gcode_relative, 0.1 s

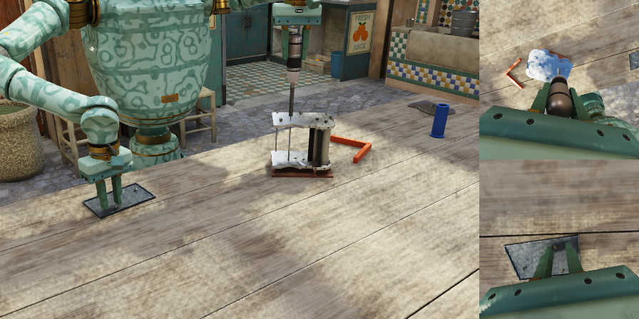R 467 -321 24, -1 0 -100, 19 -98 0, 25. L 542 160 323, 0 -1 -100, -50 -87 0, 35. Base. Camera 1385 -598 553, -74 52 -42, 57 82 0

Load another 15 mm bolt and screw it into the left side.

T2 G91 G1 X-0.1 Y0.0 Z-2.1 A0.0 B0.0 C0.0 S0.4
